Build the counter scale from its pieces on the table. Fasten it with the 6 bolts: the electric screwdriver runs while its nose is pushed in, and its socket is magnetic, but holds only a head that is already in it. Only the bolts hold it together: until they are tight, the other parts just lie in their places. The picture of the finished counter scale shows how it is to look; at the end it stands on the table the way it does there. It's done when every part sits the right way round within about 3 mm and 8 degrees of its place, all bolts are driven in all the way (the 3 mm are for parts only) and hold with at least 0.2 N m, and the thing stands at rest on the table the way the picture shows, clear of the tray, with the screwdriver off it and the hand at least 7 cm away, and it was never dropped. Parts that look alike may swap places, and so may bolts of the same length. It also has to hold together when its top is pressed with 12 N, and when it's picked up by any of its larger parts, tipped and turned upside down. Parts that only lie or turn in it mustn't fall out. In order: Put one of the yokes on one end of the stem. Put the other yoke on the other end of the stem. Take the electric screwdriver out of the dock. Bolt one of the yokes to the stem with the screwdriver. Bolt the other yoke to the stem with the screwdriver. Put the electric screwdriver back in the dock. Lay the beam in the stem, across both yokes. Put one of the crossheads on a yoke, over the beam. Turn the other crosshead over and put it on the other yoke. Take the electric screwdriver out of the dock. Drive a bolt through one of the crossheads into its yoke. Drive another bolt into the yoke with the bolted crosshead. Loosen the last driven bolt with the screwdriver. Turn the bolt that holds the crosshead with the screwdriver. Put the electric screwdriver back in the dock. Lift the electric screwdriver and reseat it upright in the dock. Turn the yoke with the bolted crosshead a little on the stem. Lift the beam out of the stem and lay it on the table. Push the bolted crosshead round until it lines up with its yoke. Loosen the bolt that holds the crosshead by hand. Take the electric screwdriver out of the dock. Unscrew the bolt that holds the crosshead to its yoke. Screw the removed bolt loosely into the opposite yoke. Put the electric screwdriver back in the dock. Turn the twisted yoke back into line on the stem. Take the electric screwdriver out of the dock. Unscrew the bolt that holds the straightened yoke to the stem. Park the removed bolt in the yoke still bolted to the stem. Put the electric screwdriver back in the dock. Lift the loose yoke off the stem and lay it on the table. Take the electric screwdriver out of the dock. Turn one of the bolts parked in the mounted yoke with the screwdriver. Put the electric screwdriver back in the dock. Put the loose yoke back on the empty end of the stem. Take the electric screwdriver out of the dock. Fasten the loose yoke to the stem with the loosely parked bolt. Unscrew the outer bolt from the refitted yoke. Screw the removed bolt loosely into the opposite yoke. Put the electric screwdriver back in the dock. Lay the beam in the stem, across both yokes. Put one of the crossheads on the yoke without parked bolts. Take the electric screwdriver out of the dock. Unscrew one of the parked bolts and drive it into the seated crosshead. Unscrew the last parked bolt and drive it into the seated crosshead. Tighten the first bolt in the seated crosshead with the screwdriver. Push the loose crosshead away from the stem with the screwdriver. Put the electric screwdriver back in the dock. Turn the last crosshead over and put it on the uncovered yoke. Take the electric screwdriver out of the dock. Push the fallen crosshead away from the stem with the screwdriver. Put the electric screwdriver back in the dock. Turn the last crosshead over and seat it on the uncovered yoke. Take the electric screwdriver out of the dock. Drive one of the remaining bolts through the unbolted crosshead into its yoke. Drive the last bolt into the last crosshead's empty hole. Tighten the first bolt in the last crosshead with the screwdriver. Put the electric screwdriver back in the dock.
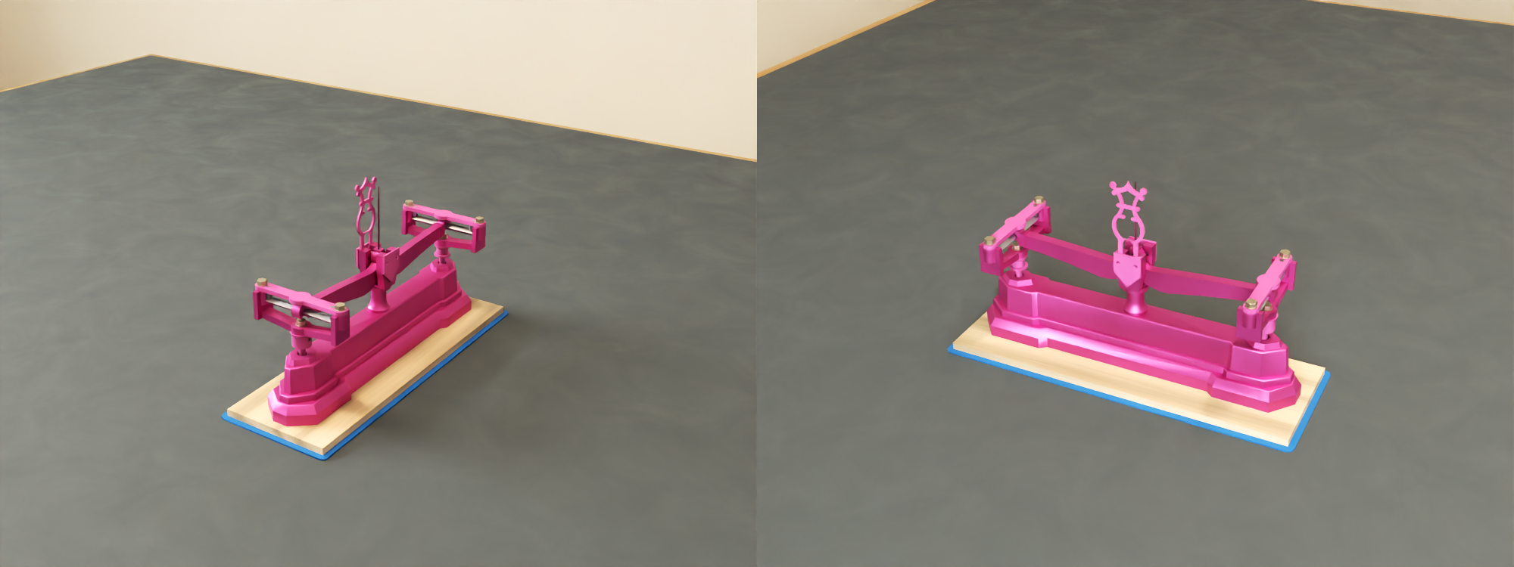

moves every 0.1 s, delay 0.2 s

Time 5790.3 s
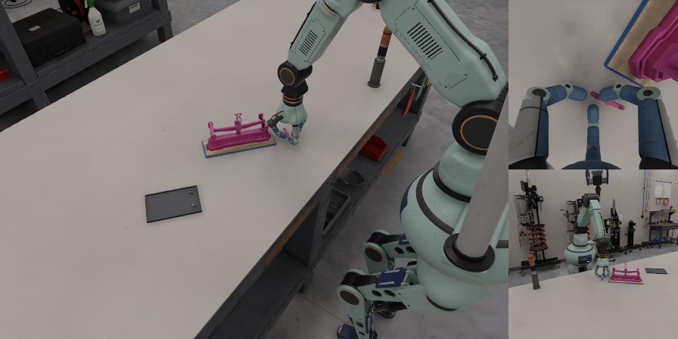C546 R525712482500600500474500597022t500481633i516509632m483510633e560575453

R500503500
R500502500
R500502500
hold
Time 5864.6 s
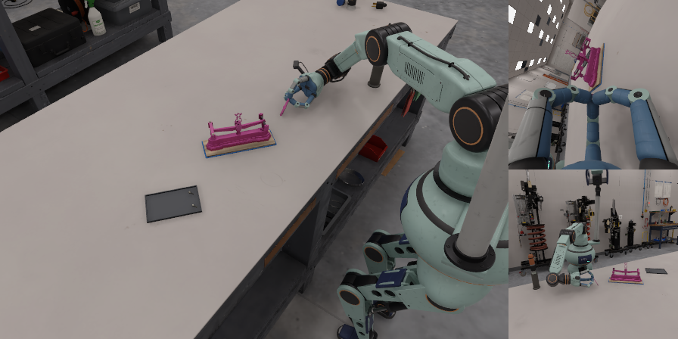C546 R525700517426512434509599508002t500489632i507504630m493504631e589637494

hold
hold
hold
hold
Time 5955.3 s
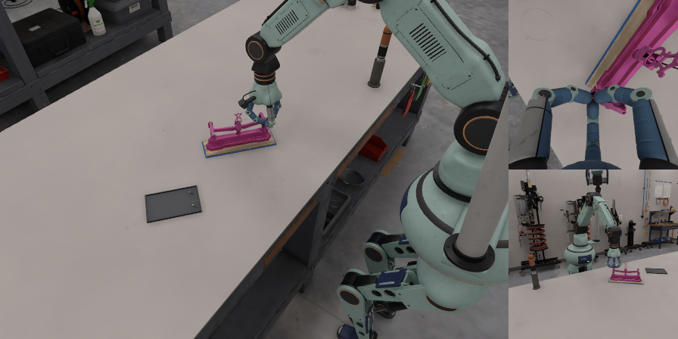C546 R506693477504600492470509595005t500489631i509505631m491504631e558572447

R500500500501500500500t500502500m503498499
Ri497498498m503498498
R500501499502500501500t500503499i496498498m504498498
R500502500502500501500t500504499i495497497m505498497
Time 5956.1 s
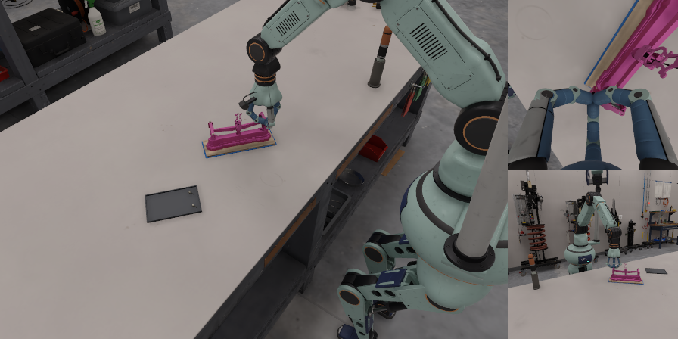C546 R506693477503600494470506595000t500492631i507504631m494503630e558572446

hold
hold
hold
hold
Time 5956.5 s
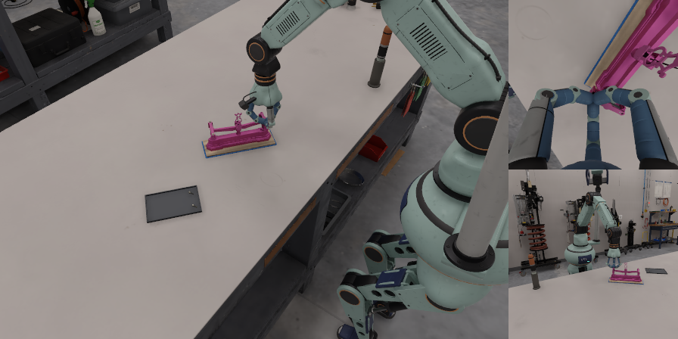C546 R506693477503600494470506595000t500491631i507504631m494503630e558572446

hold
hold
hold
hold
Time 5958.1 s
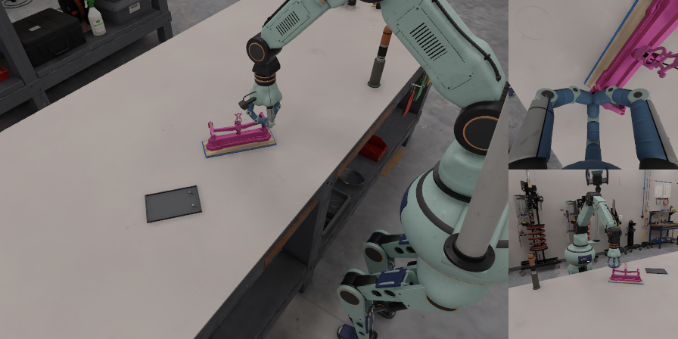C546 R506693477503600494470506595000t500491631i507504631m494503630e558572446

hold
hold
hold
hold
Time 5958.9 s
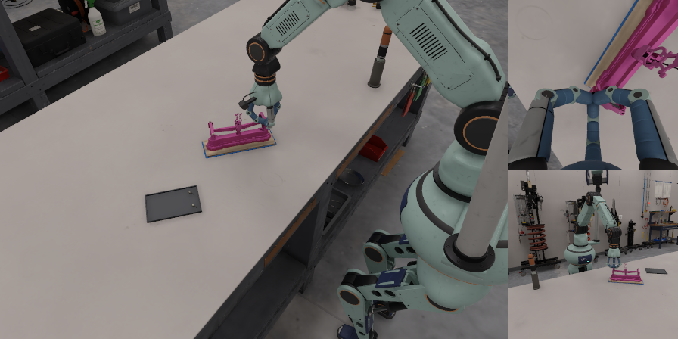C546 R506693477503600494470506595000t500491631i507504631m494503630e558572446

hold
Rm506497495
hold
hold
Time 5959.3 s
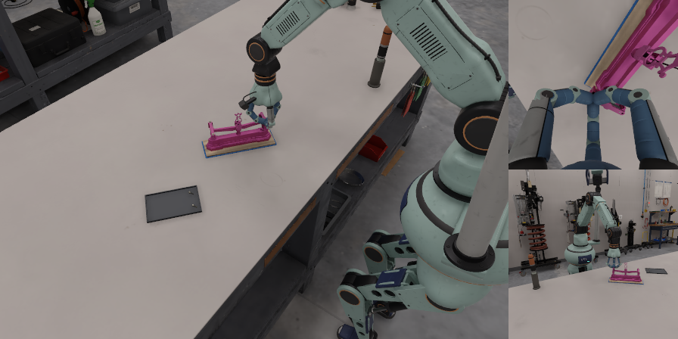C546 R506693477503600494470506595000t500491631i507504631m494503630e558572446

hold
hold
hold
hold
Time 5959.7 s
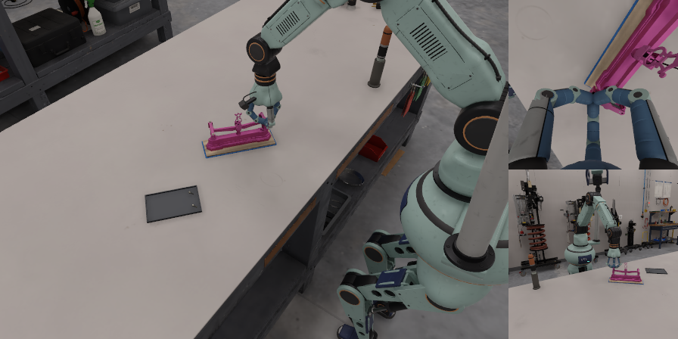C546 R506693477503600494470506595000t500491631i507504631m494503630e558572446

hold
hold
hold
hold
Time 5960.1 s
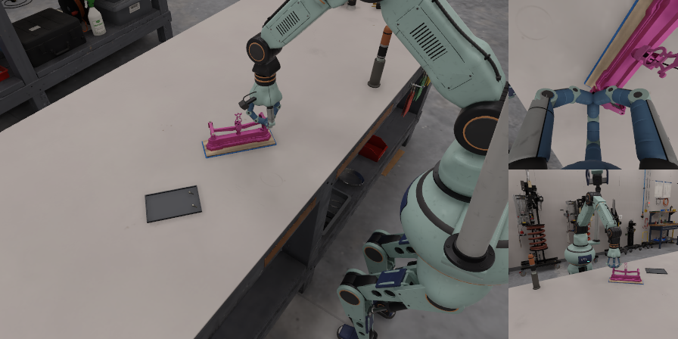C546 R506693477503600494470506595000t500491631i507504631m494503630e558572446

hold
hold
hold
Ri493497496
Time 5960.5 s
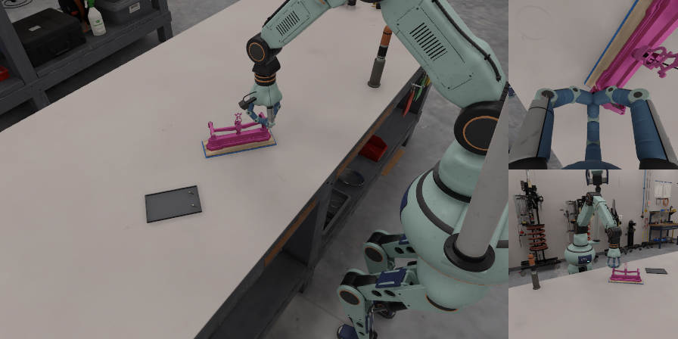C546 R506693477503600494470506595000t500491631i507504631m494503630e558572446

hold
hold
Rt500505497
hold
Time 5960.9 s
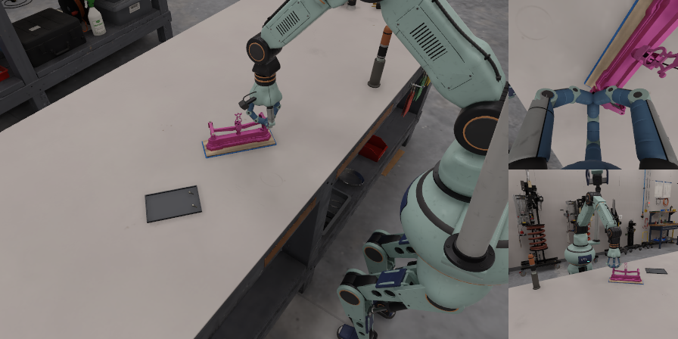C546 R506693477503600494470506595000t500491631i507504631m494503630e558572446

hold
hold
hold
hold
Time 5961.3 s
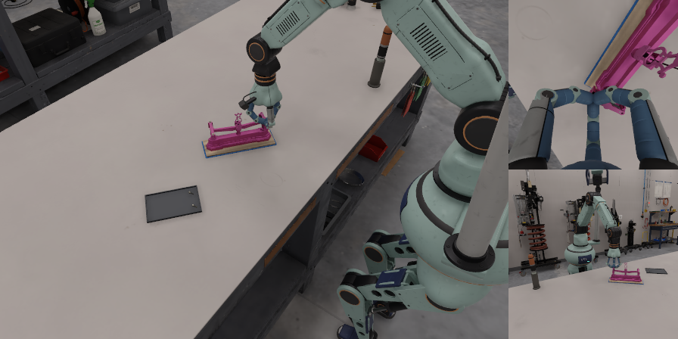C546 R506693477503600494470506595000t500492631i507504631m494503630e558572446

hold
hold
hold
hold
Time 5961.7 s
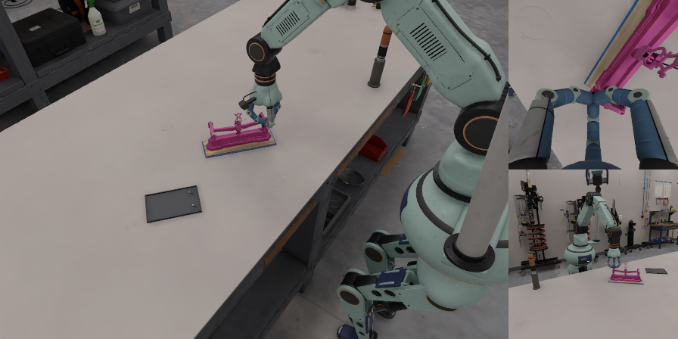C546 R506693477503600494470506595000t500492631i507504631m494503630e558572446

hold
hold
hold
hold
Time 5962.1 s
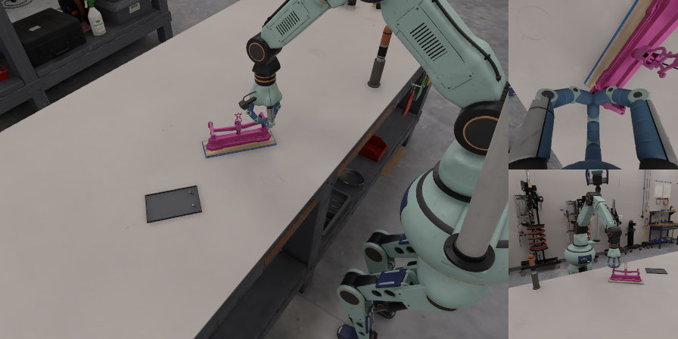C546 R506693477503600494470506595000t500492631i507504631m494503630e558572446

hold
hold
hold
hold
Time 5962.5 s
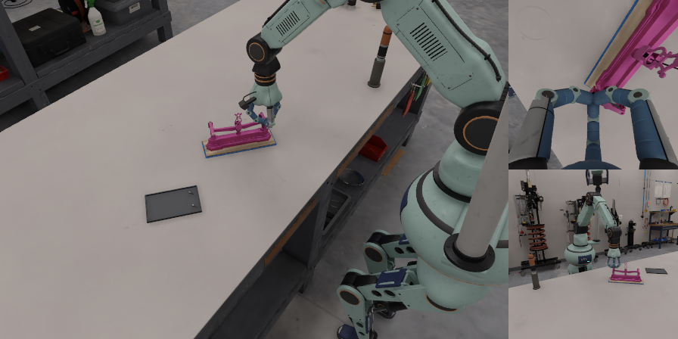C546 R506693477503600494470506595000t500492631i507504631m494503630e558572446

hold
hold
hold
hold
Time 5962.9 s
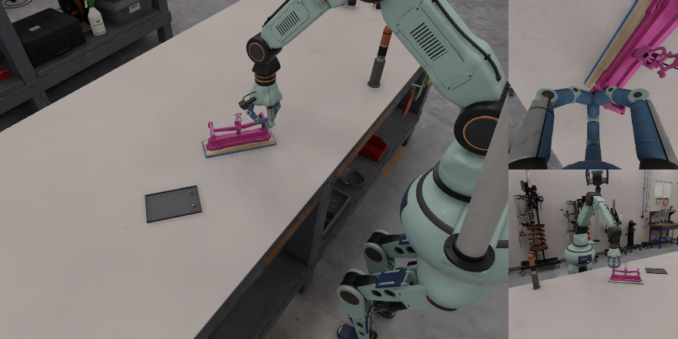C546 R506693477503600494470506595000t500492631i507504631m494503630e558572446

hold
hold
hold
hold
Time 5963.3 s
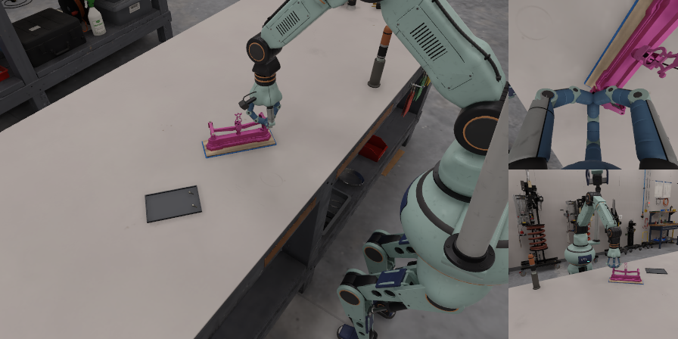C546 R506693477503600494470506595000t500492631i507504631m494503630e558572446

hold
hold
hold
hold
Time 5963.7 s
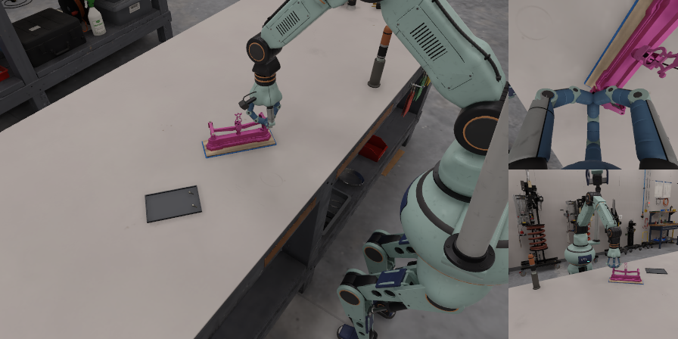C546 R506693477503600494470506595000t500492631i507504631m494503630e558572446

hold
hold
hold
hold
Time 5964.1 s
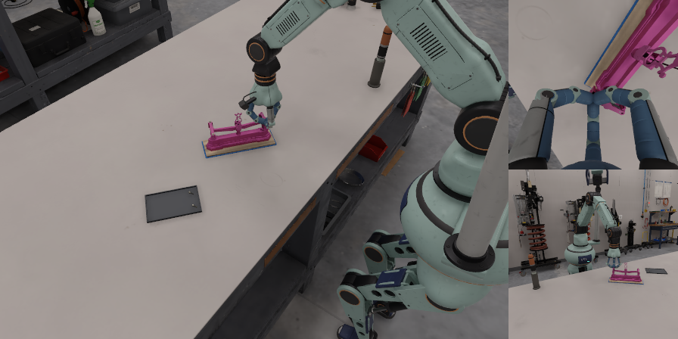C546 R506693477503600494470506595000t500492631i507504631m494503630e558572446

hold
hold
hold
hold
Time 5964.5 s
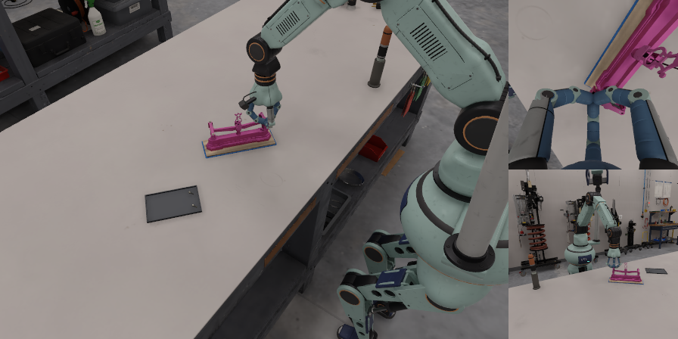C546 R506693477503600494470506595000t500492631i507504631m494503630e558572446

hold
hold
hold
hold
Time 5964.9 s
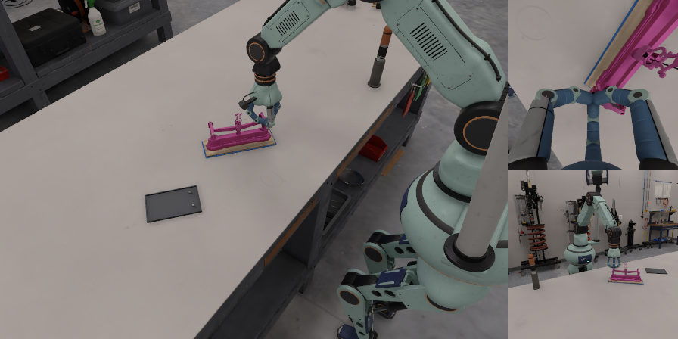C546 R506693477503600494470506595000t500492631i507504631m494503630e558572446

hold
hold
hold
hold
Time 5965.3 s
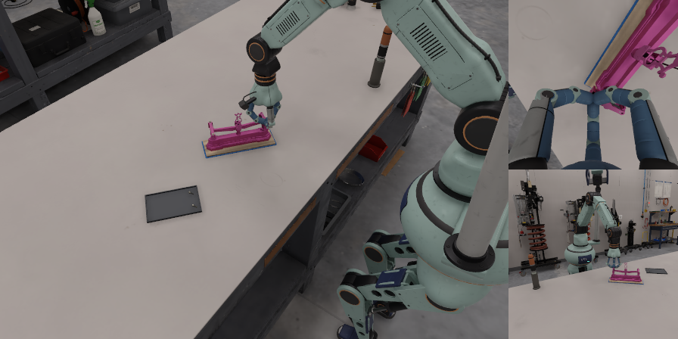C546 R506693477503600494470506595000t500492631i507504631m494503630e558572446

hold
hold
hold
hold
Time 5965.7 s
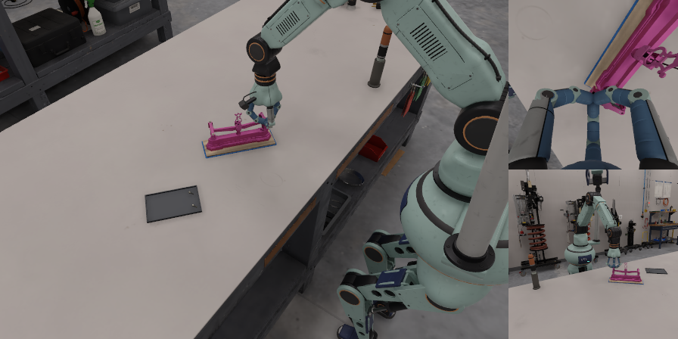C546 R506693477503600494470506595000t500492631i507504631m494503630e558572446

hold
hold
hold
hold
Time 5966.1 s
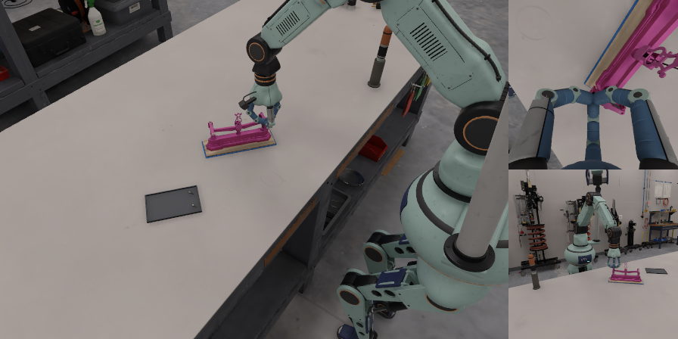C546 R506693477503600494470506595000t500492631i507504631m494503630e558572446

Ri493498495
hold
hold
hold
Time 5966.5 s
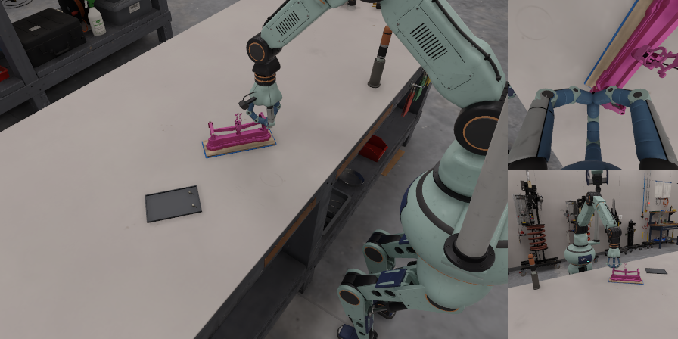C546 R506693477503600494470506595000t500492631i507504631m494503630e558572446

hold
hold
hold
hold
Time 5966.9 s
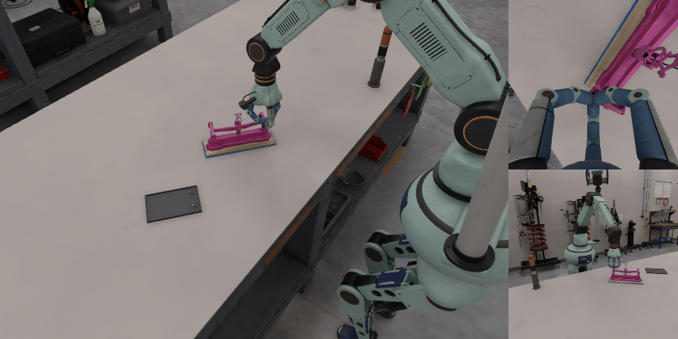C546 R506693477503600494470506595000t500492631i507504631m494504630e558572446

hold
hold
hold
hold
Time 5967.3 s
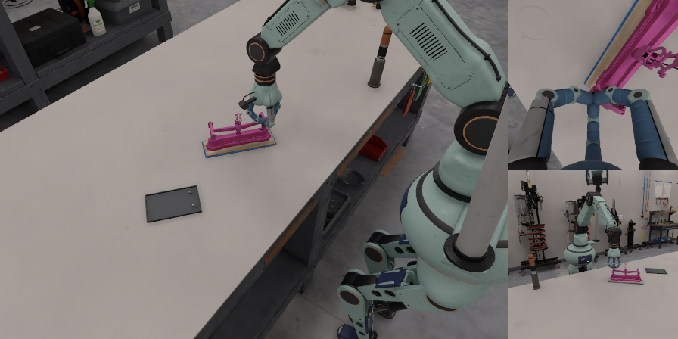C546 R506693477503600494470506595000t500492631i507504631m494504630e558572446

hold
hold
hold
hold
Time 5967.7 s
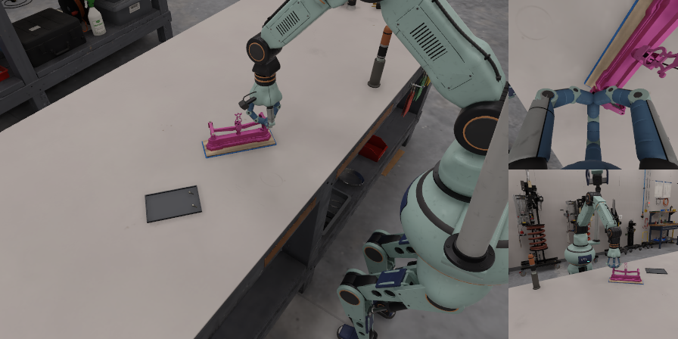C546 R506693477503600494470506595000t500492631i507504631m494504630e558572446

hold
Rt500505497i493497496m507496496
hold
hold
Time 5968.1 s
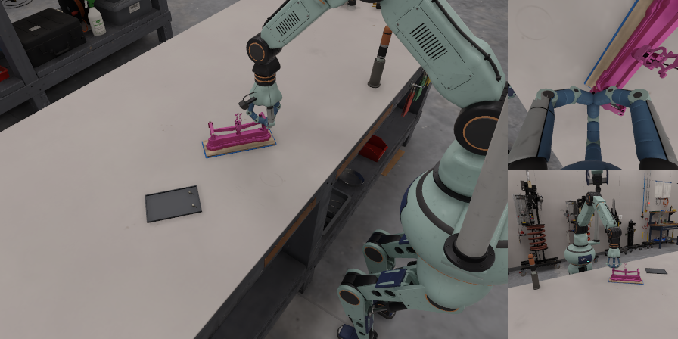C546 R506693477503600494470506595000t500492631i506504631m495503630e558572446

hold
hold
hold
hold
